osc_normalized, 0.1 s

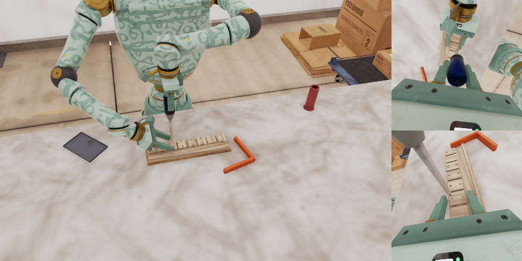R 472 -64 801, -1 81 -59, 100 0 0, 47. L 459 -50 978, 0 -2 -100, -100 -1 0, 37. Base. Camera 1365 -165 1711, -71 16 -69, 22 98 0

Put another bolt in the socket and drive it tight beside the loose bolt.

[0.002, 0.006, -0.018, 0.000, 0.000, 0.000, 0.17, -0.001, -0.002, -0.004, 0.000, 0.000, 0.000, 0.51, 0.000, 0.000, 0.000]
